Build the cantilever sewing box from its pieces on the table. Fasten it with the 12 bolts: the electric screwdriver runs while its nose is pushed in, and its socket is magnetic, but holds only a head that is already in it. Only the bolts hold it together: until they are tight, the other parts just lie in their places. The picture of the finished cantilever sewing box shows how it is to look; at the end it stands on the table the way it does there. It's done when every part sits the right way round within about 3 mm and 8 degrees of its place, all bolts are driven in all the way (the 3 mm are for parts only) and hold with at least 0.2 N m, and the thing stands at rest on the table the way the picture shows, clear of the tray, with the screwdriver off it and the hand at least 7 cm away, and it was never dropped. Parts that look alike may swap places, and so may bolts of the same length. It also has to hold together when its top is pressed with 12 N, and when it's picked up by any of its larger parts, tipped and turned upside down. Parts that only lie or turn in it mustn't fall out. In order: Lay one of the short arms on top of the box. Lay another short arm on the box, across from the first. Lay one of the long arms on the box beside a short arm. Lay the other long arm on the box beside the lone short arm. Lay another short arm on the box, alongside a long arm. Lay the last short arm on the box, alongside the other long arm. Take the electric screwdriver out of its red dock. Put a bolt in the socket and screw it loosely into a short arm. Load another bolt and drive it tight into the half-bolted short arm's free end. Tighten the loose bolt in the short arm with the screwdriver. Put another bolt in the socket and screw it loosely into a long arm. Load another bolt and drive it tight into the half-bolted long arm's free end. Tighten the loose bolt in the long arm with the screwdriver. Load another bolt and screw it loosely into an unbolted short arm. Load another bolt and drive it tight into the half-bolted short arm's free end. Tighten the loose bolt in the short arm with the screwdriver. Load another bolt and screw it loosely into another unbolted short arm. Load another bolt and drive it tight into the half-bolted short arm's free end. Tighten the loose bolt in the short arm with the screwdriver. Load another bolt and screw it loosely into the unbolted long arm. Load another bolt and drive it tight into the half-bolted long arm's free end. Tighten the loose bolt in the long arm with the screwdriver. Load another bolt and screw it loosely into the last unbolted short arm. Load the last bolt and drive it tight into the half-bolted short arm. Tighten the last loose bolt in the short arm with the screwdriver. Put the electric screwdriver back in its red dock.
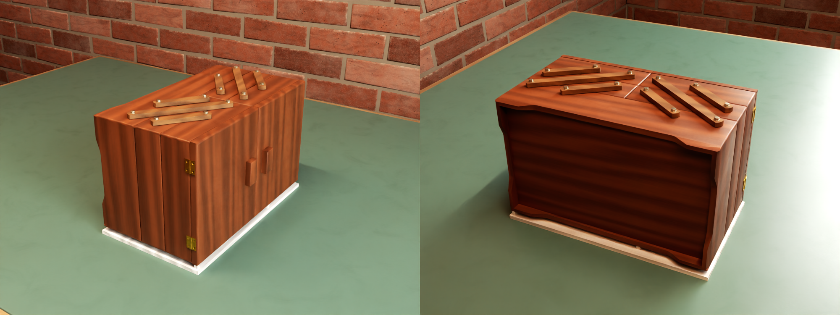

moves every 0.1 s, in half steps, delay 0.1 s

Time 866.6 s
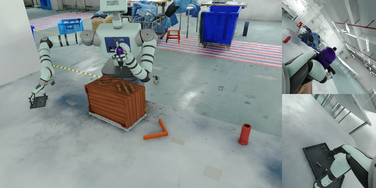C530 R318688565500600500420500440081t513491602i517585605m503595604e320609644 L460598517441495419419499559000t511464596i517472598m505463569e499662596

Rt500505501i500499500m500490502
R504494502
hold
hold
Rt500499500i500506499m501492502
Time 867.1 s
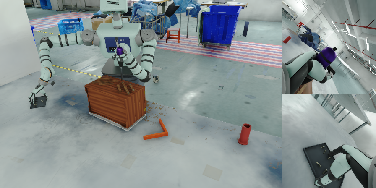C530 R318687565500600501420501440080t513494603i517579607m502595604e320609644 L460598517441495419419499559000t511464597i517473598m505463569e499662596

Rt500497500i500507498
Rt500495499i500507498m501493502
Rt500495498i500505498m501494501
R506502504t500501500i500501500m501492501
Rt500506501i500497501m501491501
